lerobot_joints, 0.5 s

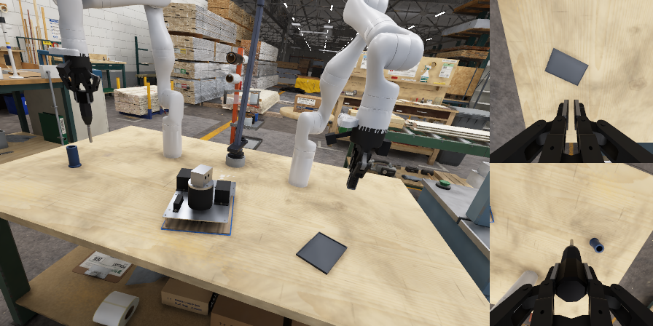R joints -14 9 14 95 -3 77 47, 392 -491 316, -2 1 -100, 30 -95 -2, 34. L joints -32 22 -18 94 7 66 102, 471 468 241, 0 0 -100, -100 0 0, 8. Camera 1110 328 501, -89 -22 -39, -28 95 10
{"right_j1.pos": -14.3, "right_j2.pos": 9.4, "right_j3.pos": 14.4, "right_j4.pos": 94.9, "right_j5.pos": -2.6, "right_j6.pos": 77.0, "right_j7.pos": 46.6, "right_grip.pos": 40, "left_j1.pos": -32.1, "left_j2.pos": 21.8, "left_j3.pos": -18.4, "left_j4.pos": 93.5, "left_j5.pos": 7.1, "left_j6.pos": 66.0, "left_j7.pos": 102.1, "left_grip.pos": 9}

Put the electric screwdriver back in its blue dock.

{"right_j1.pos": -24.0, "right_j2.pos": 16.3, "right_j3.pos": 22.2, "right_j4.pos": 88.1, "right_j5.pos": -6.3, "right_j6.pos": 77.5, "right_j7.pos": 62.0, "right_grip.pos": 28, "left_j1.pos": -32.1, "left_j2.pos": 21.8, "left_j3.pos": -18.4, "left_j4.pos": 93.5, "left_j5.pos": 7.1, "left_j6.pos": 66.0, "left_j7.pos": 102.1, "left_grip.pos": 11}
